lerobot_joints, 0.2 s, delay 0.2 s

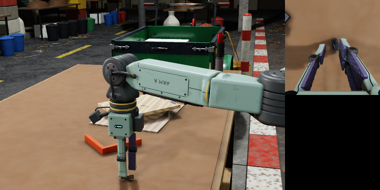R joints -79 92 87 101 88 92 -24, 675 250 40, 0 1 -100, 4 -100 -1, 30. Torso joints 596. Base. Camera 382 1092 483, 27 -92 -28, -96 -27 -2
{"j1.pos": -79.4, "j2.pos": 91.9, "j3.pos": 87.0, "j4.pos": 100.7, "j5.pos": 87.8, "j6.pos": 92.5, "j7.pos": -23.7, "grip.pos": 25, "t1.pos": 596.5, "forward.pos": 0.0, "left.pos": 0.0, "turn_left.pos": 0.0}

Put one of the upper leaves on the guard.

{"j1.pos": -79.9, "j2.pos": 91.5, "j3.pos": 88.4, "j4.pos": 102.1, "j5.pos": 88.5, "j6.pos": 91.2, "j7.pos": -43.2, "grip.pos": 14, "t1.pos": 596.5, "forward.pos": 0.0, "left.pos": 0.0, "turn_left.pos": 0.0}
